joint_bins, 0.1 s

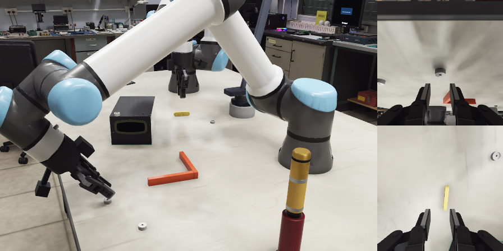R joints 43 -10 138 128 90 53, 217 -93 99, 0 -1 -100, 18 98 -1, 30. L joints -8 43 75 78 95 -6, 629 390 46, -64 0 -77, 0 -100 0, 30. Camera 755 1112 471, -40 -84 -36, -91 42 1

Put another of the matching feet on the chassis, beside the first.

128 128 128 128 128 128 89 128 128 128 128 128 128 89
